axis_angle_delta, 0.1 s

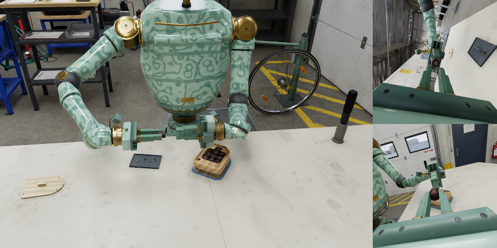R 473 -141 163, 0 100 -3, 100 0 0, 20. L 474 -68 165, -1 -100 0, 1 0 -100, 18. Camera 1355 -145 756, -84 10 -53, 11 99 0

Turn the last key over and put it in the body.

right position: 0.2 0.8 0.1; rotation: 0.98 0.03 -0.18 1.7; gripper: 1.3
left position: 0.0 0.0 0.0
